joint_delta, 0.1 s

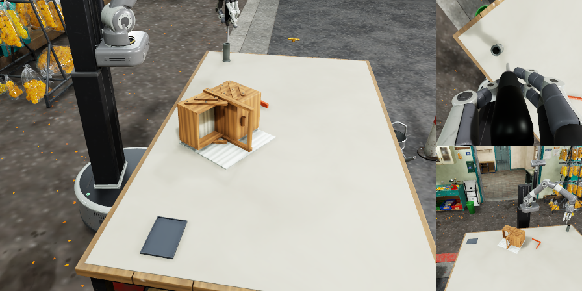R joints -39 34 -2 82 -22 77 62, 550 373 258, 0 -3 -100, 70 -72 3, 15, tips 0 -22 175, 30 17 178, 0 17 177, -30 95 176. Torso joints 744. Base. Camera 486 -1762 855, 1 84 -55, 100 -1 0

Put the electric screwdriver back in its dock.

R479535506447495519509485t500521491i500481492m500488496r500500500
